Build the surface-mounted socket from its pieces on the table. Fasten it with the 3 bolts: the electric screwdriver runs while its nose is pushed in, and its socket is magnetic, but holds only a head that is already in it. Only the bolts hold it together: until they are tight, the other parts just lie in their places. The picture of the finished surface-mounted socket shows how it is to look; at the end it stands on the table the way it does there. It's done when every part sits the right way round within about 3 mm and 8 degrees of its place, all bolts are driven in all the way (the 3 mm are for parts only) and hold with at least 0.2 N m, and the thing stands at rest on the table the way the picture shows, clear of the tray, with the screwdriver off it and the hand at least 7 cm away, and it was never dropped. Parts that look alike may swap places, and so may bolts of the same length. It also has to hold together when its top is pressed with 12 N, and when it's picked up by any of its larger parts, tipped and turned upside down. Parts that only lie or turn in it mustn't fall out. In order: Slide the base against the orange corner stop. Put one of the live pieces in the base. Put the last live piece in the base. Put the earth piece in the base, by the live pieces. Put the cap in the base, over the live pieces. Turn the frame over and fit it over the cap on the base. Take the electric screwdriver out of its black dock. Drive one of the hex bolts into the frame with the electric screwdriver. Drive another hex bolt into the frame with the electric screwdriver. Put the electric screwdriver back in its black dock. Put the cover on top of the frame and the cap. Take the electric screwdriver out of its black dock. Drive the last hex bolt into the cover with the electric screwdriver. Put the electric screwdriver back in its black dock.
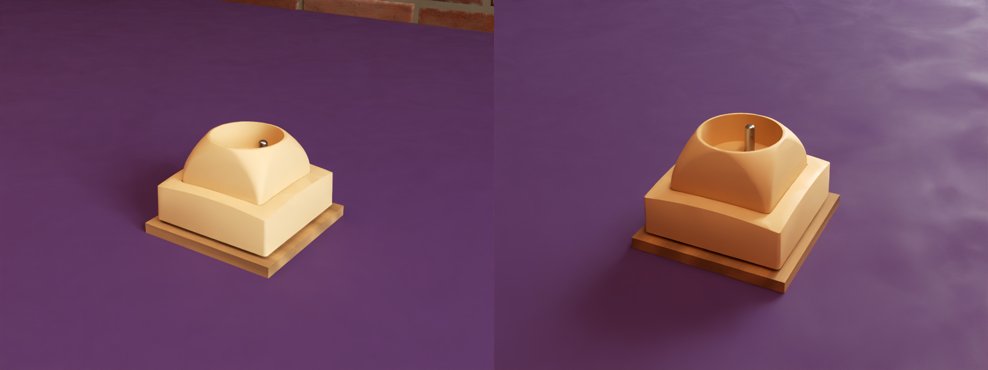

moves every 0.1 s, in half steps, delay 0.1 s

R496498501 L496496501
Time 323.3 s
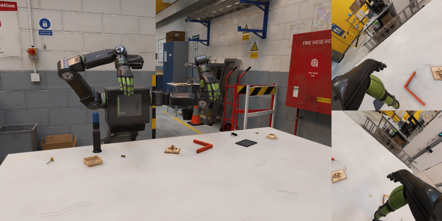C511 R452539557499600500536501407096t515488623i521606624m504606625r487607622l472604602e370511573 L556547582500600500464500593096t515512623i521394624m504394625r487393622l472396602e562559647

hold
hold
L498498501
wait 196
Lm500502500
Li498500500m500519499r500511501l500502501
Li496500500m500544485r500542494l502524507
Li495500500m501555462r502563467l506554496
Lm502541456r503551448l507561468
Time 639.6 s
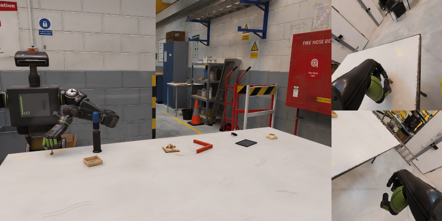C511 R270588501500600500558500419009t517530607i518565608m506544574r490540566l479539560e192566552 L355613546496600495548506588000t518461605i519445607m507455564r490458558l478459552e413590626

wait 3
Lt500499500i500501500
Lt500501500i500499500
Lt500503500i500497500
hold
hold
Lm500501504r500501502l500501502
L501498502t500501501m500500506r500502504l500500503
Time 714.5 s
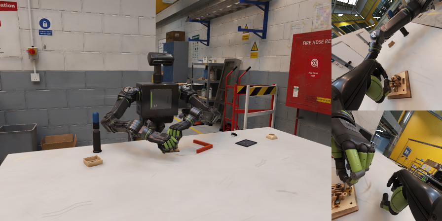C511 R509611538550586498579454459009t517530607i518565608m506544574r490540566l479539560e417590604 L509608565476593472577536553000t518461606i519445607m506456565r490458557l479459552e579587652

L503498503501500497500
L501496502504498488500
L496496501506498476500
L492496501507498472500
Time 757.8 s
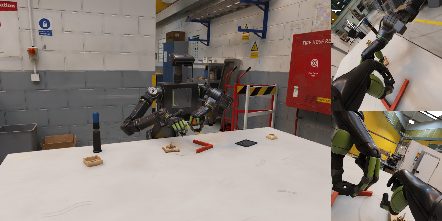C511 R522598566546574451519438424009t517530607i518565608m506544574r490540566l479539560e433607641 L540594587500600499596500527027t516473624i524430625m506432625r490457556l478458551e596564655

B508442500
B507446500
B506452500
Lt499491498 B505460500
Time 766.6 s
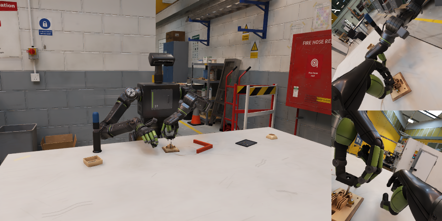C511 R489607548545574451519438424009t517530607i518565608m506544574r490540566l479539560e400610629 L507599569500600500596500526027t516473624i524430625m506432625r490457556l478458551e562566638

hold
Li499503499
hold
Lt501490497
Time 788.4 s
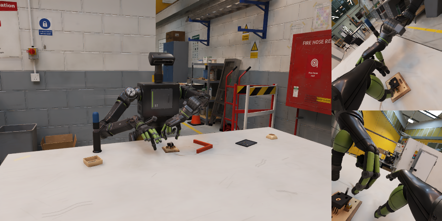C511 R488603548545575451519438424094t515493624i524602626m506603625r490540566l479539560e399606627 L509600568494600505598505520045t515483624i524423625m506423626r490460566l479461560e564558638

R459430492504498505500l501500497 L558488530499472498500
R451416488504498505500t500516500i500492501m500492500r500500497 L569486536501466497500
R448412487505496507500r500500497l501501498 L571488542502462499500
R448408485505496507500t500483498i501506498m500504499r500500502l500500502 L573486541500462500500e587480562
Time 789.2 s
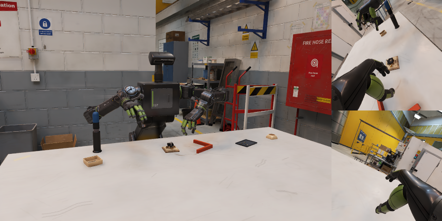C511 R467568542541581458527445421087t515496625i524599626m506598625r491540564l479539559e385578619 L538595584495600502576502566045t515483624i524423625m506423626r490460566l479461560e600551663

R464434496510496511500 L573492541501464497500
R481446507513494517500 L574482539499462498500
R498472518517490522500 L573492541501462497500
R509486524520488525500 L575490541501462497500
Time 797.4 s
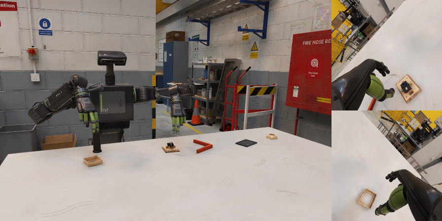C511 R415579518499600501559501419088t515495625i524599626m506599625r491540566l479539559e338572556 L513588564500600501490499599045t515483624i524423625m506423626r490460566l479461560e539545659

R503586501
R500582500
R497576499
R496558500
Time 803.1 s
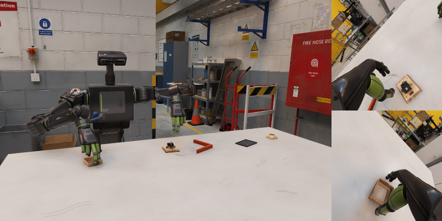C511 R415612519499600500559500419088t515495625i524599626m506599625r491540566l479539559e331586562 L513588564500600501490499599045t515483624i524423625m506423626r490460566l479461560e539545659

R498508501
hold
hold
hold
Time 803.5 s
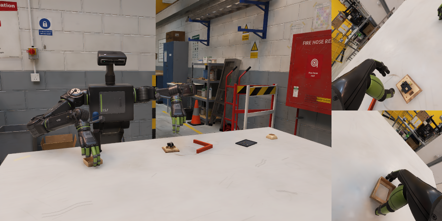C511 R415614519499600500559500419088t515495625i524599626m506599625r491540566l479539559e331587562 L513588564500600501490499599045t515483624i524423625m506423626r490460566l479461560e539545659

hold
Rm500499500
Rt500511500i500489500m500488500
hold
Rt500510499i500490499m500488500
Rt500508499i500492499m500495500
Rt500498500i500496500m501500500
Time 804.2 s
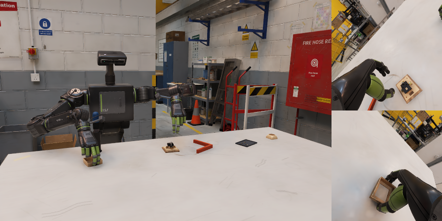C511 R415614519499600500559500419066t515505624i524587625m506587625r491540566l479539559e331587562 L513588564500600501490499599045t515483624i524423625m506423626r490460566l479461560e539545659

Rt500503500i500499500m500499499
Rt500509500i499498500m500496499r499501499l500500499
Rt501516500i499496500m500494499r500500497l500500497
Ri499494500m500494500
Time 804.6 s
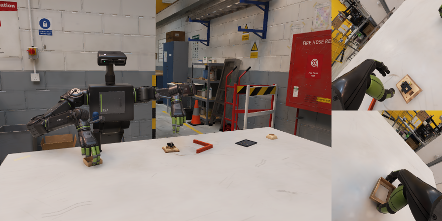C511 R415614519499600500559500419065t515506624i524586625m506586625r490540565l479539559e331587562 L513588564500600501490499599045t515483624i524423625m506423626r490460566l479461560e539545659

Rt500514499i500492500m500492499r500500497l501500497
Rr500500497l501501498
Rr500500497l501501498
Rr500500497l500500498
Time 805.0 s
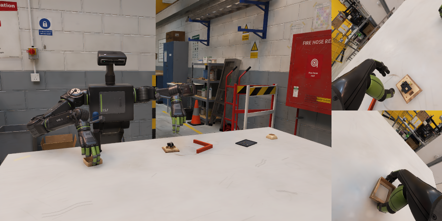C511 R415614519499600500559500419064t515506624i524586625m506586625r490540561l479540555e331587562 L513588564500600501490499599045t515483624i524423625m506423626r490460566l479461560e539545659

Rt501514500i499493500r500500497l500500498 Li500499500
Rl500500498 Lt500506501i500492501m500496500r500501504l500500501
Rr500501498l500501498 Lt500516501i499483501m500487501r500501521l501503512
Lt500524500i498476500m499477501r498478548l499492536
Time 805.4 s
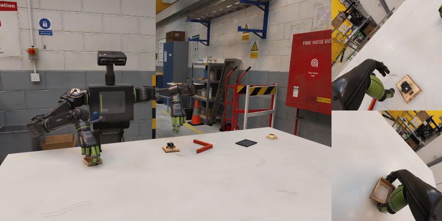C511 R415614519499600500559500419064t515506624i524586625m506586625r491540558l479540553e331587562 L513588564500600501490499599051t515486625i524419626m506421626r490461568l479461560e539545659

Rl500501499 Lt500523498i497482499m498476500r497442551l495461547
Rr499501499l500501499 Li498488497m498483498r498440532l491439531
Lr500459508l493447508
Rr499502499 Lr500481498l499473495
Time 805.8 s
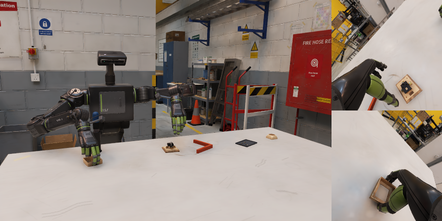C511 R415614519499600500559500419064t515506624i524586625m506586625r490541557l479541551e331587562 L513588564500600501490499599096t515511623i521398625m504395626r487406623l473415610e539545659

Lr500490499l501489495
Lr500494499l500494497
hold
hold
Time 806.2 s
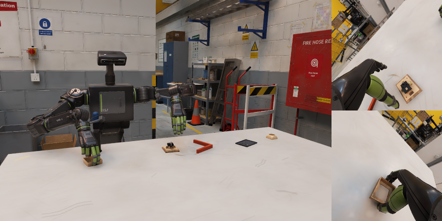C511 R415614519499600500559500419064t515506624i524586625m506586625r490542556l478541551e331587562 L513588564500600501490499599096t515512623i521399626m504394625r487393622l472397603e539545659

hold
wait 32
Rm500493500 L498498501498500501500t500499500i500497499m500502500r500502500l500501500
R499492503 L492496501498500505500
R499486503 L484492497495498510500t500498501i500498500m500503501r500503500l500501501
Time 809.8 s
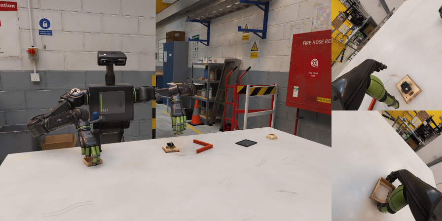C511 R415613519499600500559500419064t515506624i524586625m506586625r490542556l478541551e331586562 L512588564499600500490500599096t515511623i521398626m504395625r488395622l472397603e539546659

R499476503502500499500 L473490495492496520500
R499472503506504498500 L461488493491496529500t500498501i500501500m500502500r500502500l500501501
R501470504513510495500 L456486491491494533500
R507474506519514495500 L453486490489494534500t500498501m500499500r500502500l501502501
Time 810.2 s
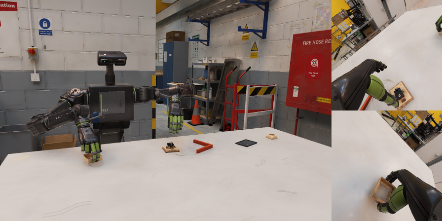C511 R415608519501600505556503417064t515506624i524586625m506586626r490542556l478541551e332584561 L504586562480598494486504599096t515509624i521398625m504398625r488397622l472398603e539547660

R509476507525516493500 L453484490488494536500i500501500m500501500
R510478509527518492500 L453484490488494536500t500498500m500501500r500502500l500502501
R507480508529520491500 L453482490488494536500t500493502i500504501m500503500
R507480508529520491500 L452484492488494536500t500484503i500509502m500505501r500502500l500501501e501506504
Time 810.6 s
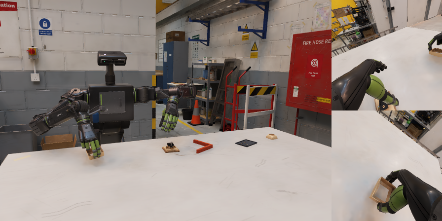C511 R418604522509597524545517413064t515506624i524586625m506586626r490542556l478541551e337583559 L493582559455588484480508598092t515506625i521400626m504398625r488399622l472400605e539550661

R507480508529520491500 L452486490487494535500t501475502i500514502m500508500
R509480507529520491500 L453488488487494535500m500506500
R508484510529520491500 L453492490490496536500t501482499i500509500m500505500r500501500
R506480511529520491500 L453486488490494536500t499520497i500489498m500496500
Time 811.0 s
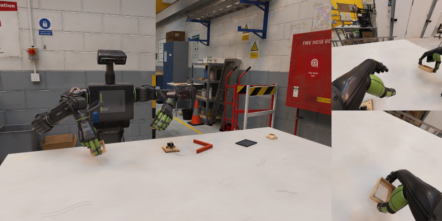C511 R420600524520589542533534412064t515506624i524586625m506586626r490542556l478541551e341581558 L482580556435572475474510596056t516481627i521414627m504406626r488401622l472402606e539552661

R506480511529520491500 L451486488488494536500m500496500
R505480509529522491500 L449486489487494535500
R508482510529520491500 L452488490487494535500
R509482512529520491500 L450488491488494536500
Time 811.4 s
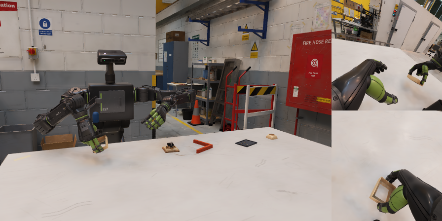C511 R422595527533576556523551417064t515506624i524586625m506586626r490542556l478541551e344581557 L471576553420550466467511594087t515504624i521402626m504402626r488401622l472402606e539556658

R509484512529520491500 L450490491490494536500
R508482510529520491500 L449488489490496536500
R507482512529520491500 L453490490489494534500
R507482512529520491500i500493500 L456492491490494531500
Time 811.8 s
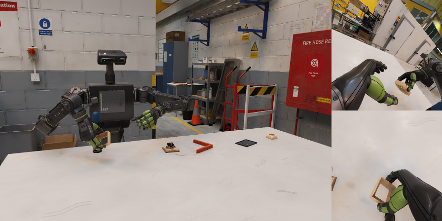C511 R425591529546560565514567428064t515506624i524586625m506586626r490542556l478541551e346583557 L460573550412525460461509592088t515504624i521402625m504402626r488401622l472402606e536573653

R509484512529520491500m499492499 L465494492492496524500e476576477
R509484512529520491500 L471496491495496517500
R509484512529520491500 L479498495
R509482512529520491500 L483496495499500503500
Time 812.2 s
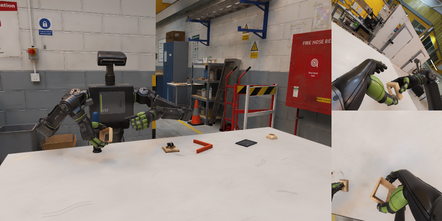C511 R428587532560542568509581442064t515506624i524586625m506586626r490542556l478541551e347586558 L454572548411512457457507590088t515504624i521402625m504402626r488401622l472402606e532585649

R507486514529520491500 L486500497
R507484514529520491500 L486500497
R507482514529520491500e494512507 L485500495
R507482514529520491500 L485500493
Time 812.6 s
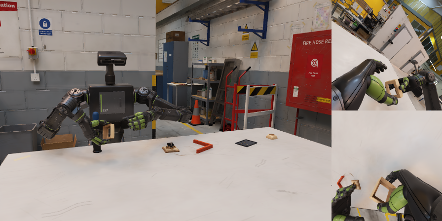C511 R430583534572524565506591460064t515506624i524586625m506586626r490542556l478541551e346589559 L451572547410511457458507590088t515504624i521402625m504402626r488401622l472402606e530587646

R507482514529520491500 L485500495
R510484515528520490500m500493499 L485500495
R512484515528520490500 L485500495
R510484515529520491500 L487500494
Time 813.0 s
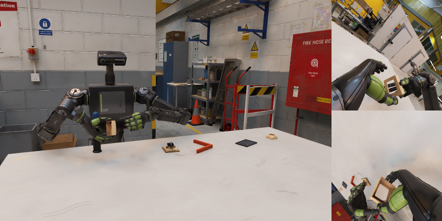C511 R433579537583505556508597479064t515506624i524586625m506586626r490542556l478541551e345593561 L448573545410511457458507590088t515504624i521402625m504402626r488401622l472402606e528589643

R510484515529518491500 L488500496
R507486514525516493500 L488500496
R504488511519512493500 L489500498
R503492507513508495500
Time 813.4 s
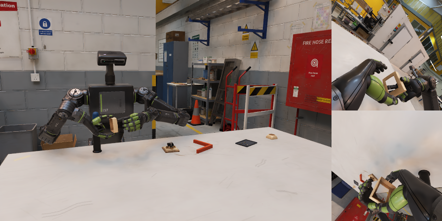C511 R435576539589491545512599496064t515506624i524586625m506586626r490542556l478541551e345597564 L446573544410511457458507590088t515504624i521402625m504402626r488401622l472402606e527591641

R502494506506504498500 L496498501
hold
hold
R498500501
hold
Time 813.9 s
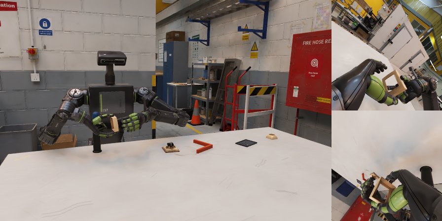C511 R435575539589489543513599499064t515506624i524586625m506586626r490542556l478541551e344598564 L445573544410511457458507590088t515504624i521402625m504402626r488401622l472402606e526591641

hold
hold
hold
Ri499493500
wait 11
Rm501492499
hold
Rt500515500
hold
hold
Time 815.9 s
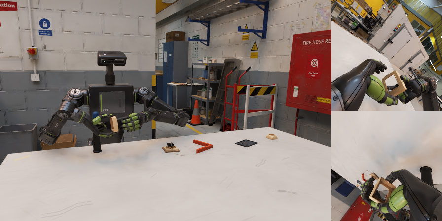C511 R435576539589489543513599499064t515506625i524586625m507586625r490542556l478541551e344598564 L445573544410511457458507590088t515504624i521402625m504402626r488401622l472402606e526591641

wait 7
Rm499492498
hold
Rt501515499
Rm500493499
hold
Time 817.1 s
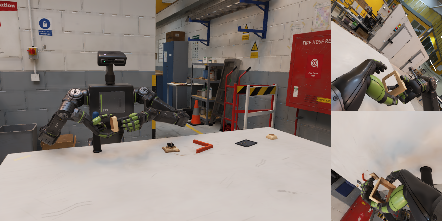C511 R435576539589489543513599499064t515506625i523586625m506585625r490542556l478541551e344598564 L445573544410511457458507590088t515504624i521402625m504402626r488401622l472402606e526591641

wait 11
L498498501
L493498498499502503500
L483498494
Rt500514499 L475500490501504504500
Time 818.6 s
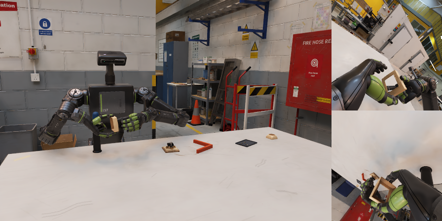C511 R435576539589489543513599499064t515506624i523586625m506586625r490542556l478541551e344598564 L444573543410510458458507591088t515504624i521402625m504402626r488401622l472402606e525592639

L473500491
L476500492
L482500496
L489498498
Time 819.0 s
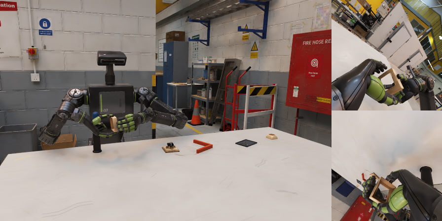C511 R435576539589489543513599499064t515506624i523586625m506585625r490542556l478541551e344598564 L439574541409509459460505591088t515504624i521402625m504402626r488401622l472402606e522594635

L494498500
hold
hold
hold
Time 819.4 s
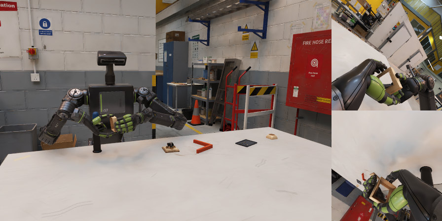C511 R435576539589489543513599499064t515506624i523586625m506585625r490542556l478541551e344598564 L438574541409509459460505591088t515504624i521402625m504402626r488401622l472402606e521595635

hold
Lt500488500i500510500m500510500r500510500l500509504
Lt500487500i500512500m500511500r500512500l500511503
Lt500488500i500511500m500511500r500512500l500511503
Lt500495500i500504500r500505500l500504500
Li500501500m500500499r499500500l499499499
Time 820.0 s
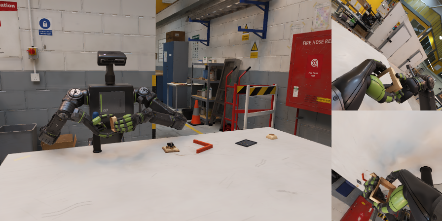C511 R435576539589489544513599499064t515506624i523586625m506585625r490542556l478541551e344598564 L438574541409509459459505591066t515494624i521412626m504412626r488412622l473416611e521595635

Lt500491500i500503500m500501499r500501500l499492498
Lt500485499i500506500m500502499
Lt501484499m500504500l500495498
Li500508500m500505500
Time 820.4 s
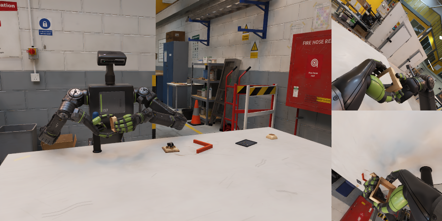C511 R435576539589489543513599499064t515506624i523586625m506585625r490542556l478541551e344598564 L438574541409509459460506591065t515492624i521412625m504411625r488412622l472410609e521595635

Li500509500m500506500l500501500
Lt500485499l500502501
hold
hold
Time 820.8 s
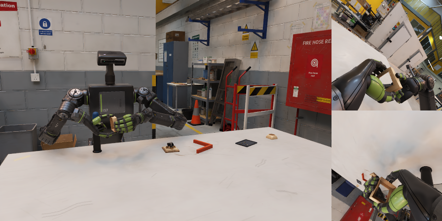C511 R435576539589489543513599499064t515506624i523586625m506585625r490542556l478541551e344598564 L438574541409509459460506591064t515492624i521412625m504412625r488412622l473412610e521595635

Rt500510500i500496500m500495500 Ll500499500
Rt500502500i500499500m500499500 Ll500498499
Rt500498500i500502500m500501500
Rt500496500i500504500m500503500
Rt500494500i500507500m500507500r500500501l500500501
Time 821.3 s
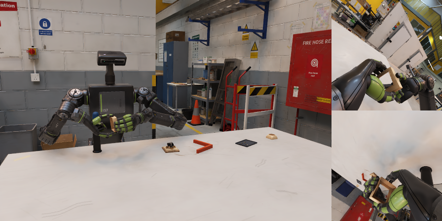C511 R435576539589489543513599499067t515504624i524587625m506587625r490542556l478541551e344598564 L438574541409509459460505591064t515492624i521412625m504412625r488412622l473414610e521595635

Rt500488500i500512500m500513500r500500503l500499503 Ll499496499
Rt500491500i500509500r500499503
Rt500496500m500506500r500498507l501498506
Rl500500504
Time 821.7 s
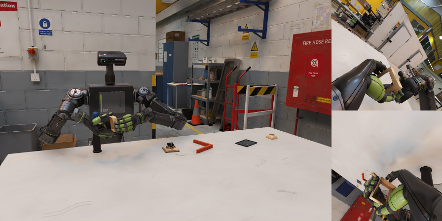C511 R435576539589489543513599499090t515493624i524599625m506599625r490542559l478540554e344598564 L438574541409509459459505591064t515492624i521412625m504412625r488412622l473411609e521595635

Rr500500504l500500503
Rr500500502l500500502
Rr500500502
hold
Rl501500501
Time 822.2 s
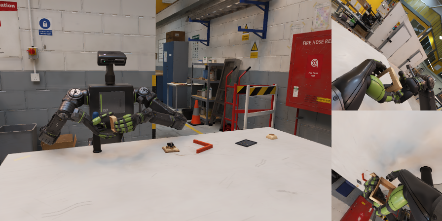C511 R435576539589489543513599499090t515494624i524599625m506600625r490540566l479540559e344598564 L438574541409509459459505591064t515492624i521412625m504412625r488412622l472410609e521595635

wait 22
R494498500
R488498496 L501498502
R475500490 L503498503
R465500485 L508498504
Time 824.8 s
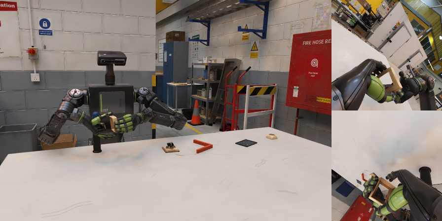C511 R433576538589489543513599499090t515494624i524599625m506600625r490540566l479540559e343598565 L438574541409509459460505591064t515492624i521412625m504412625r488412622l472410609e522595635

R462500484496500501500 L515496507
R467500485492498501500 L523496511500502496500e523470517
R475494486483494500500 L521496509502504489500
R482490487475490501500 L513498506504504482500
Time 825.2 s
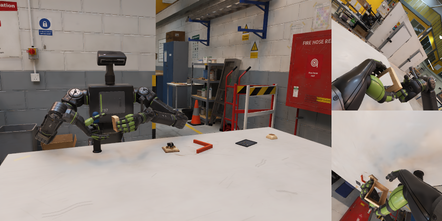C511 R426576535589491545512599495090t515494624i524599625m506600625r490540566l479540559e339596565 L442574542409512460460506592064t515492624i521412625m504412625r488412622l472410609e526589638

R490488491469488503500 L504502500507506474500
R495484491467488504500 L499502496509506467500
R495482491465486502500 L495500493508506463500
R495484491465486502500 L491500493508508463500e506416470
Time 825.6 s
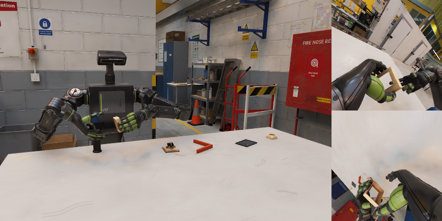C511 R423574532585504553512595473090t515494624i524599625m506600625r490540566l479540559e339591562 L443575541412532465466509593064t515492624i521412625m504412625r488412622l472410609e529574634

R495484491465488502500 L491500493508508463500
R493484494465488502500 L491502493509508462500r501502500
R493482494465486502500 L489502493510508464500
R495484493465486504500 L489500493508506465500
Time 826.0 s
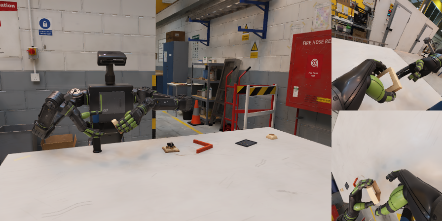C511 R422572530579520558515585450090t515494624i524599625m506600625r490540566l479540559e339587560 L441577540423557473474511596064t515492624i521412625m504412625r488412622l472410609e528558627

R495482493465488504500 L491502493508506463500
R495484493465488502500 L490502491508508463500
R495484493465486502500 L488502492508508465500e469448467
R496484495467486502500 L487504494508506465500r500502500
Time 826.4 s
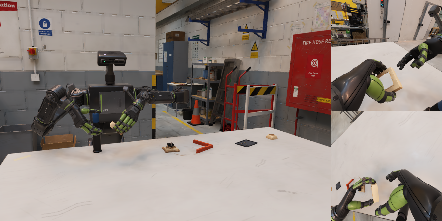C511 R421570528572538558519570431090t515494624i524599625m506600625r490540566l479540559e339583558 L440579538439577481482510598064t515492624i521412625m504412625r488412622l472410609e522547620

R496482495467486502500 L489504493508506463500
R496482495465488502500 L489504493508506463500
R496482495465488502500 L487504494508508465500
R496484495465486502500 L487504494508508465500
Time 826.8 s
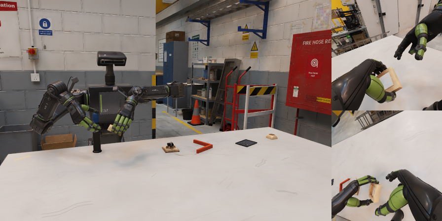C511 R419567526565554553526551418090t515494624i524599625m506600625r490540566l479540559e338581558 L438581536462592489490508599064t515492624i521412625m504412625r488412622l472410609e514539613

R496484495465486502500 L488504492508506463500
R496484495465488502500 L488504492508506463500m501505500e445464467
R495482498465488502500 L489506493507510467500
R495482498467486502500 L489506493507514472500
